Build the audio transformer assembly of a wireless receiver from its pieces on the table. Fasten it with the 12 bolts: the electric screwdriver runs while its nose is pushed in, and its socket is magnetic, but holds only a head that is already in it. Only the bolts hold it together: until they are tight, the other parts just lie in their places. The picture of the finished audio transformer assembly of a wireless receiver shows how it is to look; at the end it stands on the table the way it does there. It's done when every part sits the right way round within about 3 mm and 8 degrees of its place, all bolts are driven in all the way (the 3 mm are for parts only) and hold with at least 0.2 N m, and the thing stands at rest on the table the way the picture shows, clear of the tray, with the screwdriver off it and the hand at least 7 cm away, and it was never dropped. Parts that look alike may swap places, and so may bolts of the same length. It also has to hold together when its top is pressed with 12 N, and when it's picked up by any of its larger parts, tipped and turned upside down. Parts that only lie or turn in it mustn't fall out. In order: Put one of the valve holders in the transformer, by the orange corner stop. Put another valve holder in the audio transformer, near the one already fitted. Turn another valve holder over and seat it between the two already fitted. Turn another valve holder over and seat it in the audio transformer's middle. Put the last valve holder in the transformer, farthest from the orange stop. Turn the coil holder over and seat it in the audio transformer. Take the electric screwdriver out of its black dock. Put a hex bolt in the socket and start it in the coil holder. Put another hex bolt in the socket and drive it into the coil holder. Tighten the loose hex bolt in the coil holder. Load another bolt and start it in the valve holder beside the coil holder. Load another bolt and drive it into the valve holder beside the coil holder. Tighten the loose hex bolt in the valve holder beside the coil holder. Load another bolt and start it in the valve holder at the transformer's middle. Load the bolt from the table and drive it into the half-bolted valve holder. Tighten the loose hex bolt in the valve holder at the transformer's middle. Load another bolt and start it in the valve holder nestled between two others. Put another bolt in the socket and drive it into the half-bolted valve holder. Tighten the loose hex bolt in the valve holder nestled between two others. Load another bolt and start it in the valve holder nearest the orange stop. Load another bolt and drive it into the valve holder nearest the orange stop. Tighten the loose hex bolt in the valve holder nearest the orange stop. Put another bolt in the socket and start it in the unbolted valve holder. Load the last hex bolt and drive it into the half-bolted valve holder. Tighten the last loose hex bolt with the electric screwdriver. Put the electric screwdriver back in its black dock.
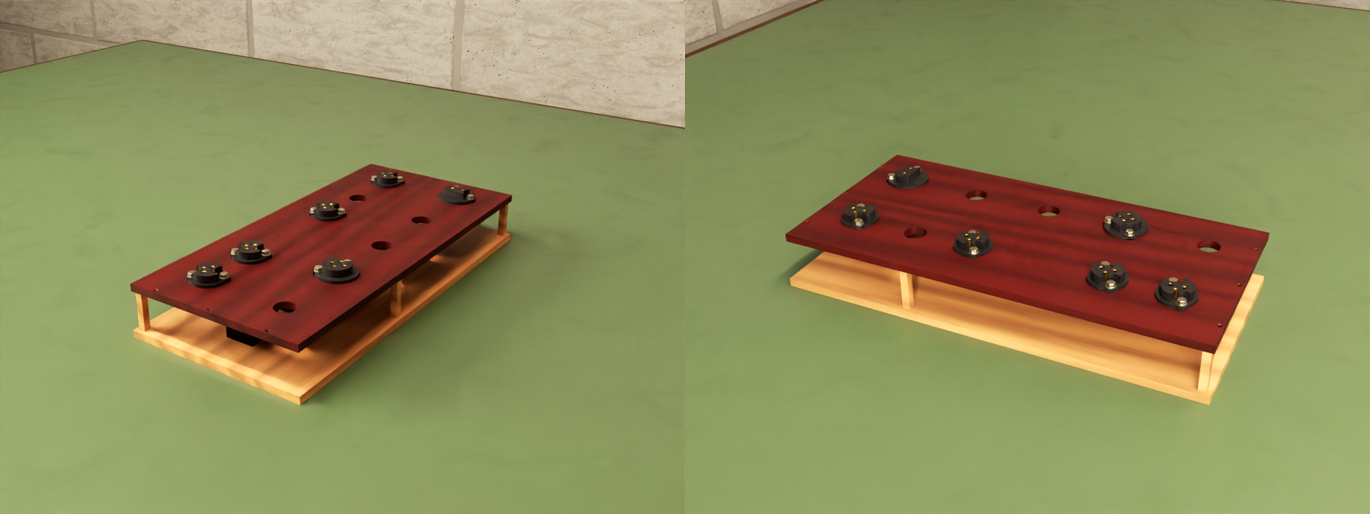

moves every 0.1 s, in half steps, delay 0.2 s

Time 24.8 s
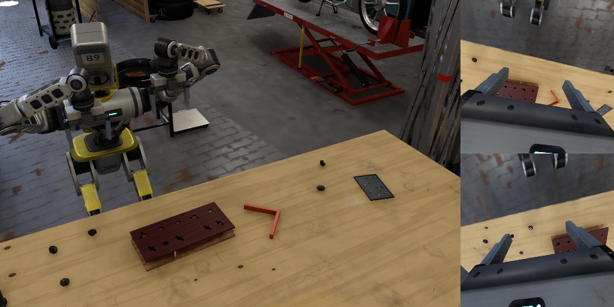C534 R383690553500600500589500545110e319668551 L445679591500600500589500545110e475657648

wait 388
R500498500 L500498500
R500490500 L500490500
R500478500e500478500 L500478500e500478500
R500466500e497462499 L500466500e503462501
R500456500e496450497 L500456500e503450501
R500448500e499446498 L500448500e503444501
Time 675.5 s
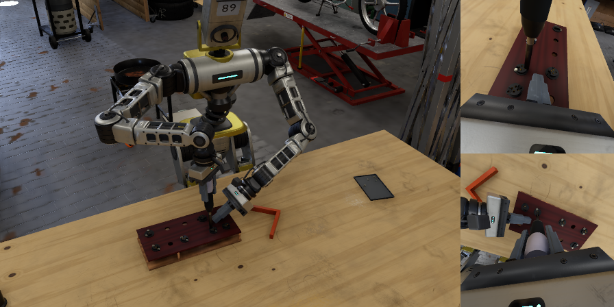C534 R481715514507600499448502414034e408664535 L483747523426555462455500589000e565709603

hold
hold
hold
hold
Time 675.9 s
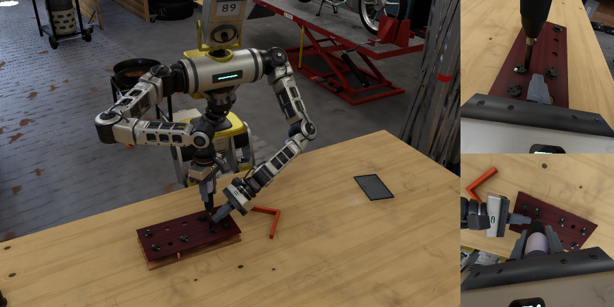C534 R481715514506600499448502414034e408664535 L483747523426555462455500589000e565709603

hold
hold
hold
hold
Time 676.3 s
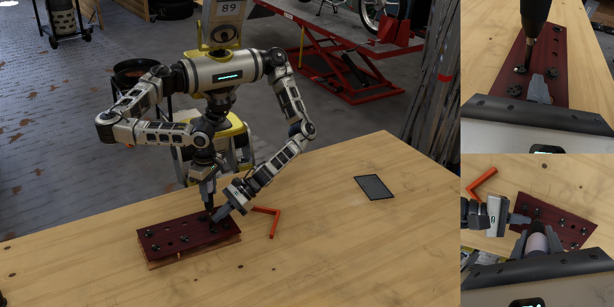C534 R481715514506600499448502414034e408664535 L483747523426555462455500589000e565709603

hold
hold
hold
hold
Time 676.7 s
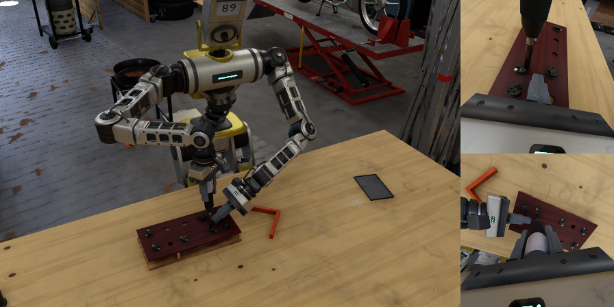C534 R481715514506600498448502414034e408664535 L483747523426555462455500589000e565709603

hold
hold
hold
hold
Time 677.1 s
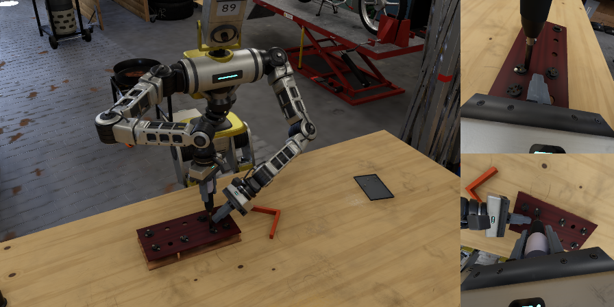C534 R481715514506600499448502414034e408664535 L483747523426555462455500589000e565709603

hold
hold
hold
hold
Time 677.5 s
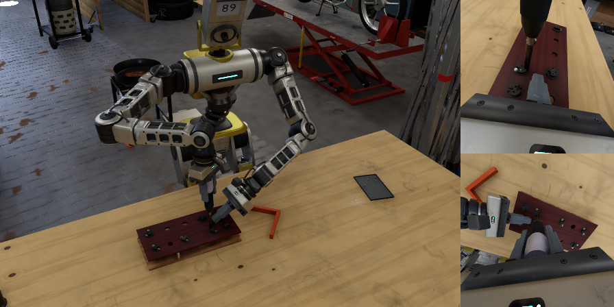C534 R481715514506600499448502414034e408664535 L483747523426555462455500589000e565709603

hold
hold
hold
hold
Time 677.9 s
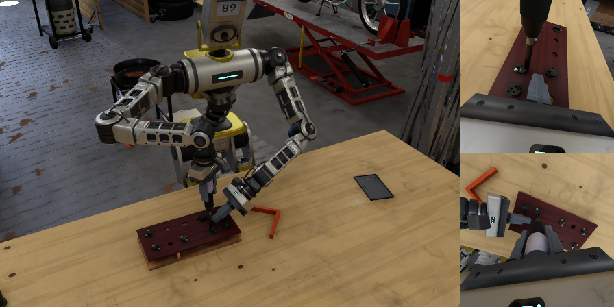C534 R481715514506600499448502414034e408664535 L483747523426555462455500589000e565709603

hold
hold
hold
hold
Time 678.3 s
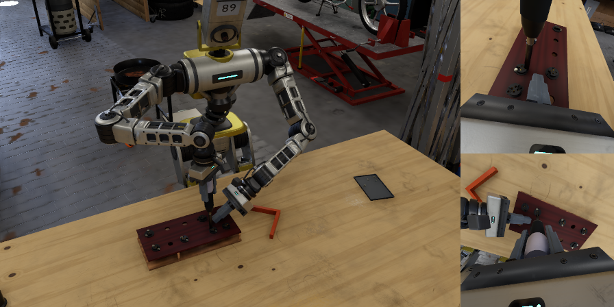C534 R481715514506600499448502414034e408664535 L483747523426555462455500589000e565709603

hold
hold
hold
hold
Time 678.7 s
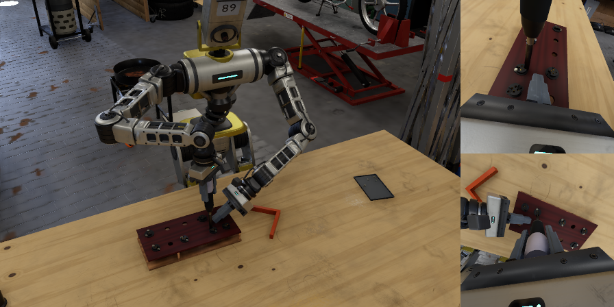C534 R481715514506600499448502414034e408664535 L483747523426555462455500589000e565709603

hold
hold
hold
hold
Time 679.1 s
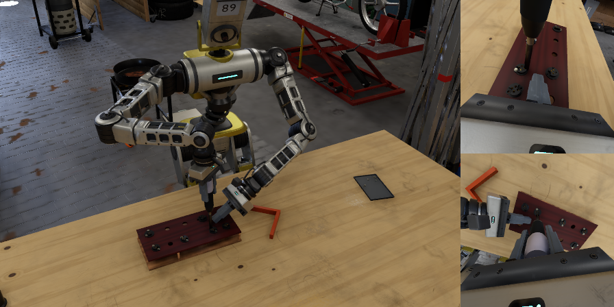C534 R481715514506600499448502414034e408664535 L483747523426555462455500589000e565709603

hold
hold
hold
hold
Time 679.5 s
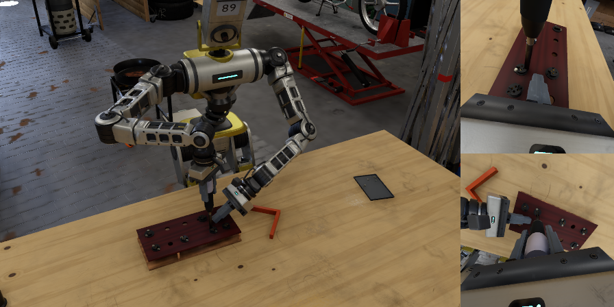C534 R481715514506600499448502414034e408664535 L483747523426555462455500589000e565709603

hold
hold
hold
hold
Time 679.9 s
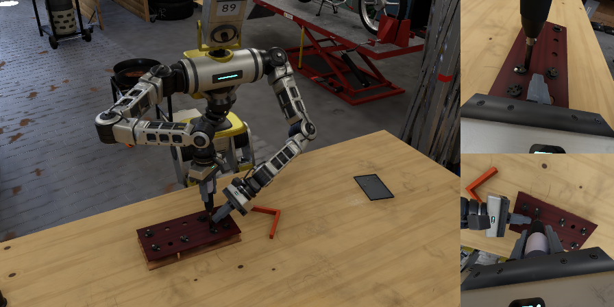C534 R481715514506600499448502414034e408664535 L483747523426555462455500589000e565709603

hold
hold
hold
hold
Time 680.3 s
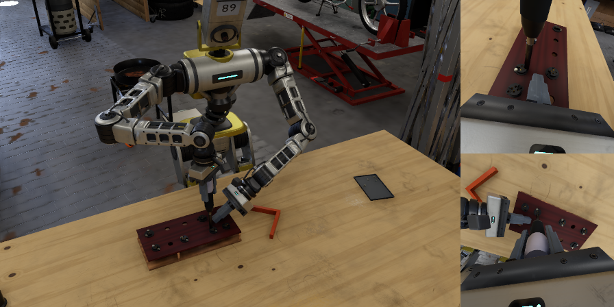C534 R481715514506600499448502414034e408664535 L483747523426555462455500589000e565709603

hold
hold
hold
hold
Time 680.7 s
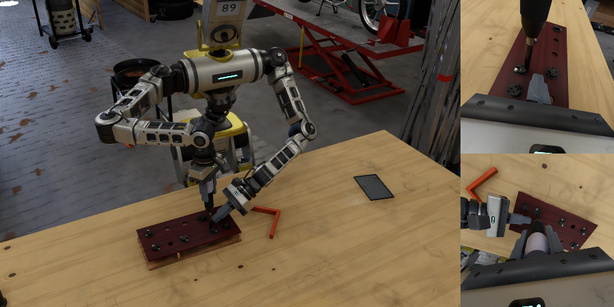C534 R481715514506600499448502414034e408664535 L483747523426555462455500589000e565709603

hold
hold
hold
hold
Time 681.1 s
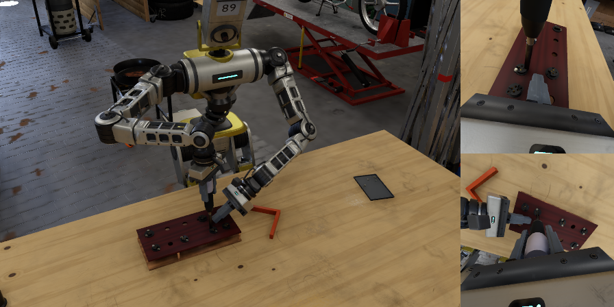C534 R481715514506600499448502414034e408664535 L483747523426555462455500589000e565709603

hold
hold
hold
hold
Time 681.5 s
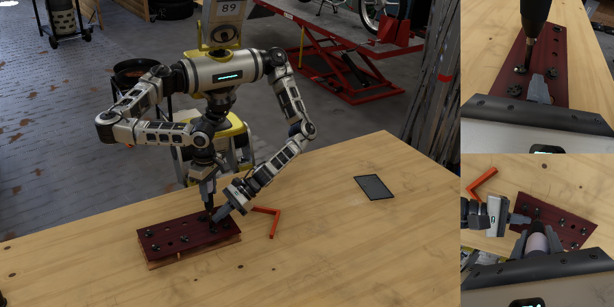C534 R481715514507600499448502414034e408664535 L483747523426555462455500589000e565709603

hold
hold
hold
hold
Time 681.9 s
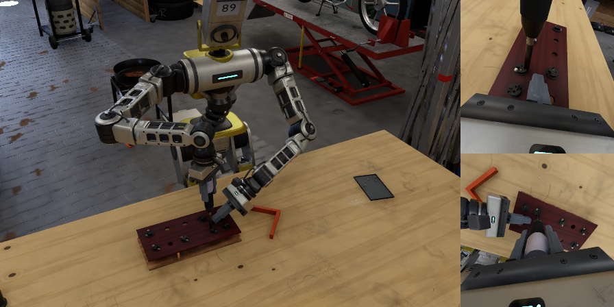C534 R481715514506600499448502414034e408664535 L483747523426555462455500589000e565709603

hold
hold
hold
hold
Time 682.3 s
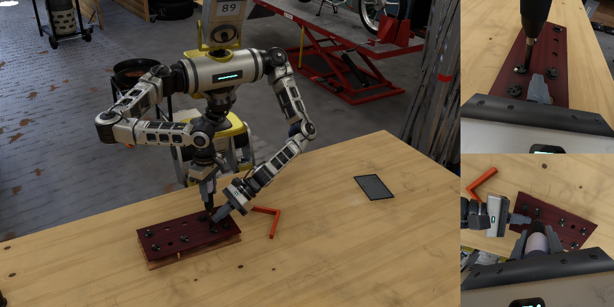C534 R481715514506600499448502414034e408664535 L483747523426555462455500589000e565709603

hold
hold
hold
hold
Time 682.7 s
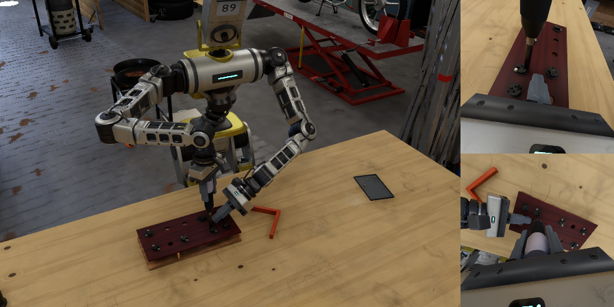C534 R481715514506600499448502414034e408664535 L483747523426555462455500589000e565709603

hold
hold
hold
hold
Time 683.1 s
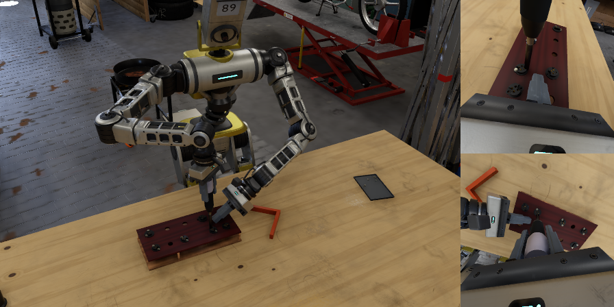C534 R481715514506600499448502414034e408664535 L483747523426555462455500589000e565709603

hold
hold
hold
hold
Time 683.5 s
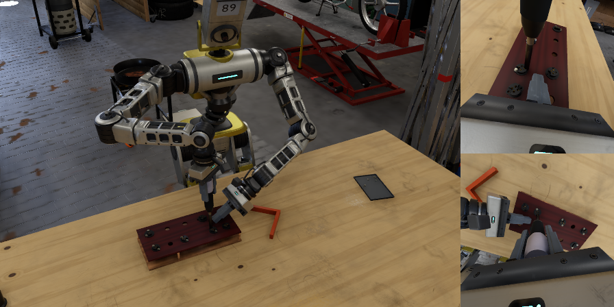C534 R481715514506600499448502414034e408664535 L483747523426555462455500589000e565709603

L503528510
L503534510
L504538512
L505542511
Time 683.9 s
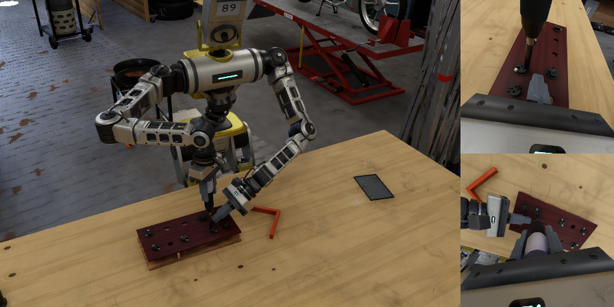C534 R481715514506600499448502414034e408664535 L483747523425555462455500589000e565709603

L506544513
L506546513
hold
L505548515
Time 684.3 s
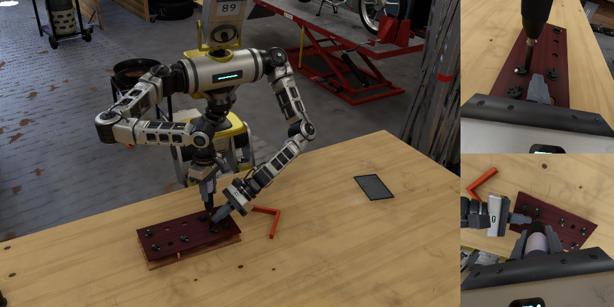C534 R481715514507600499448502414034e408664535 L483747522425553461455501589000e564709603

hold
L505550515
hold
hold
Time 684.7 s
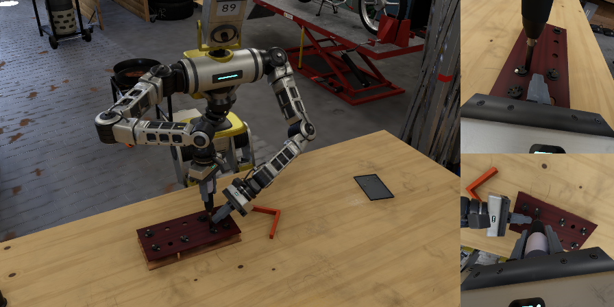C534 R481715514506600498448502414034e408664535 L483747522425553461455501589000e564709604

hold
hold
hold
hold
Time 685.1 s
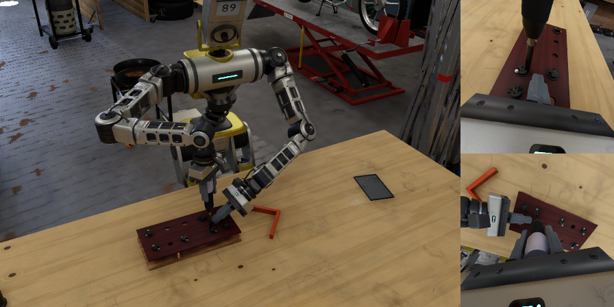C534 R481715514506600499448502414034e408664535 L483747522424553461455501589000e564709604

hold
hold
hold
hold
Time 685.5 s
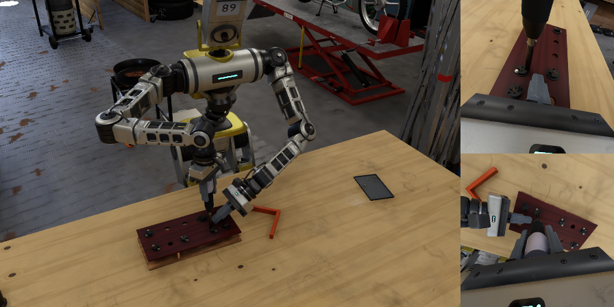C534 R481715514506600498448502414034e408664535 L483747522424553461455501589000e564709604

hold
hold
hold
hold
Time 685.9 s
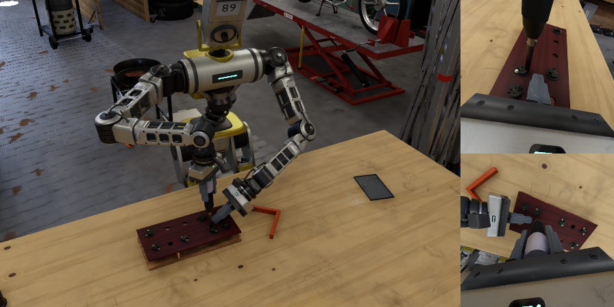C534 R481714514506600499448502414034e408664535 L483747522424553461455501589000e564709604

hold
hold
hold
hold
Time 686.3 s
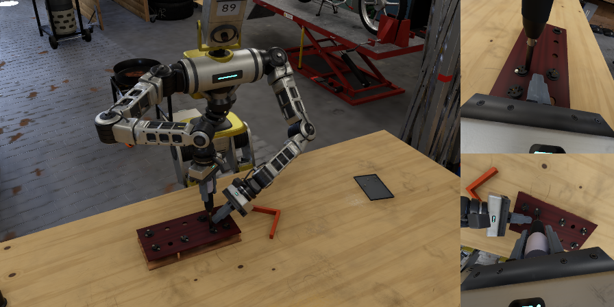C534 R481714514506600498448502414034e408664535 L483747522425553461455501589000e564709604

R498486501503496501500
R497482499504492500500
R500482500504488503500
R504480500504488507500
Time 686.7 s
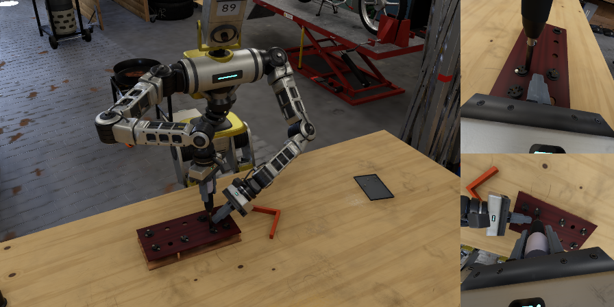C534 R481714514507600500450503413034e408664535 L483747522425553461455501589000e564709604

R506480504501496506500
R504480507496504506500
R503478510494510505500
R501478511495514503500
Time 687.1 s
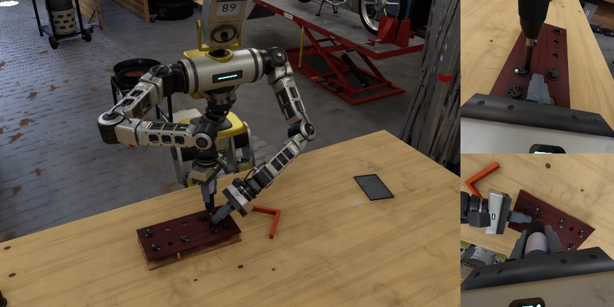C534 R482714514504600501454502411034e410664534 L483747522424553461455501589000e564709604

R496478511493516499500
R494478510495516498500
R492478506496512496500
R491476504497508495500
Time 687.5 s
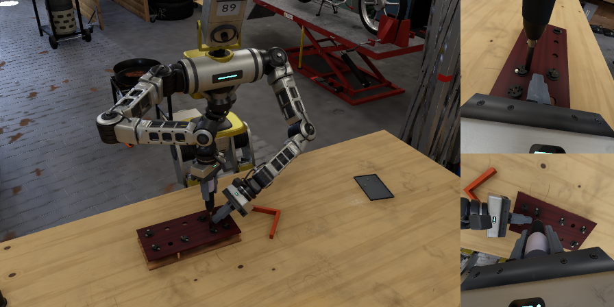C534 R481714515505600496446499416034e409664535 L483747522425553461455501589000e564709604

R492476502500502496500
R493476499503496496500
R495476498505490497500
R498476496507486501500
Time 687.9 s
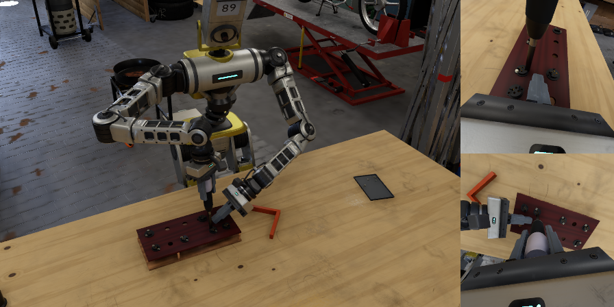C534 R480714515508600496442501418034e406664536 L483747522424553461455501589000e564709604

R503476496506484504500
R504476498506484504500
R504476500504488504500
R506476504501492506500
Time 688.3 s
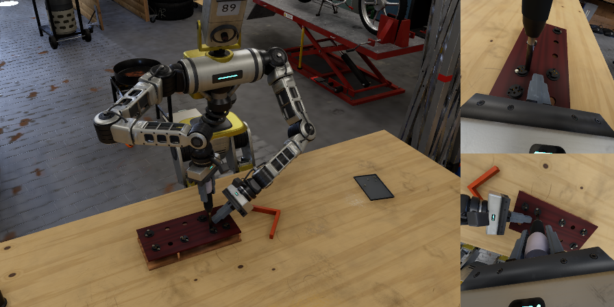C534 R480714514508600501452504413034e407664536 L483747522425553461455501589000e564709604

R506476508499498507500
R504476509496504506500
R504476512496510504500
R499476512495514503500
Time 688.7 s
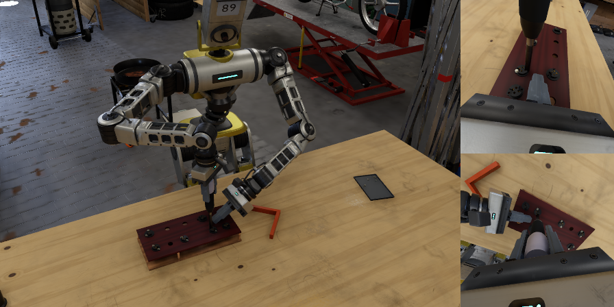C534 R482714514504600500455502411034e410664534 L483747522424553461455501589000e564709604

R496474511494516501500
R494474510495516498500
R493474508496514496500
R491474504499510494500
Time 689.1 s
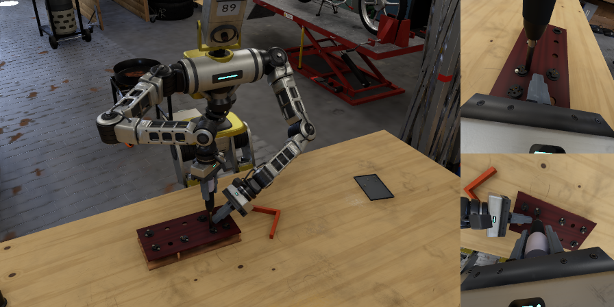C534 R481714515504600496446499416034e409664535 L483747522424553461455501589000e564709604

R492474502502502495500
R492474497503496496500
R496474496505490497500
R499474494506486499500
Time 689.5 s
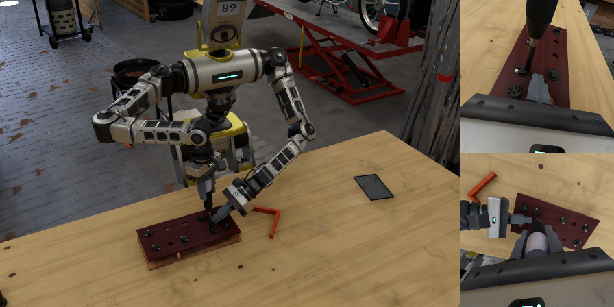C534 R480714515509600496443502418034e405665536 L483747522424553461455501589000e564709604

R503474496506484504500
R504476498504484504500
R505474502503486505500
R506474504501492506500
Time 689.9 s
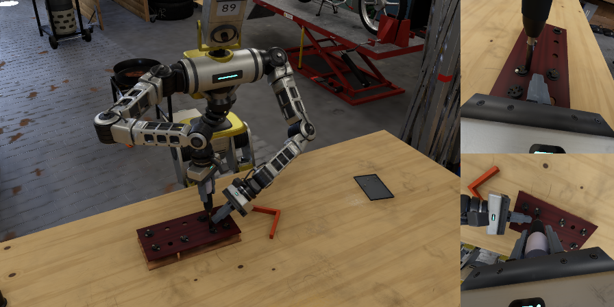C534 R480714514508600501451505413033e407665536 L483747522424553461455501589000e564709604

R507474505499500507500
R506476508496504506500
R503474510494510505500
R499474512492514502500e499482498
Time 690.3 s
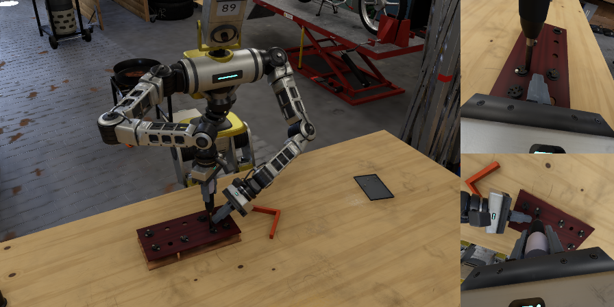C534 R482714514504600501455502411034e410664534 L483747522424553461455501589000e564709604

R496474511493516499500 Le496498497
R495474507495516498500
R494474505496514496500
R492472506497508495500
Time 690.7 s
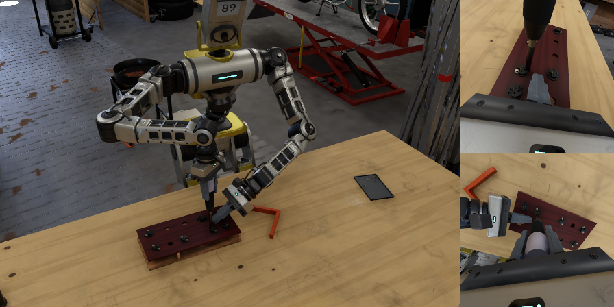C534 R481714515504600496446499416034e409663535 L483747522424553461454501589000e565709603

R496472502501498497500
R499472498504490500500
R503472501504488503500
R504474503502492504500
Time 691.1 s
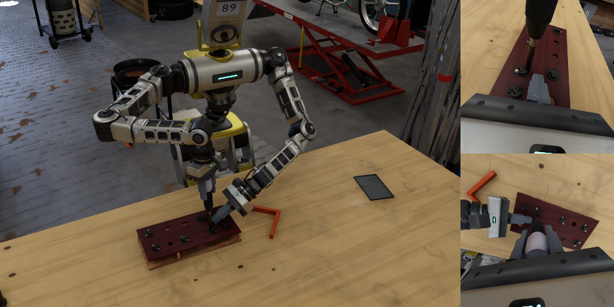C534 R480714515507600497444502417034e406663536 L483747522424553461454501589000e565709603

R504474503501496502500
hold
hold
hold
